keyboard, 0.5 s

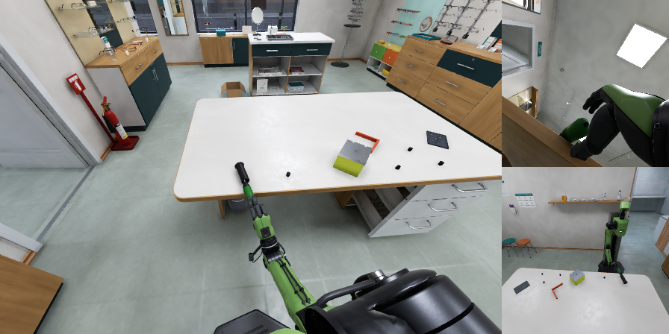R 7 631 415, -28 -2 96, -12 -99 -5, 72, tips 15 3 124, 23 90 126, 6 90 125, -10 40 66. Base. Head -20 45. Camera 1406, 0 71 71, 100 0 0

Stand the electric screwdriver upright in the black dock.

> a6 r1 w23 x1
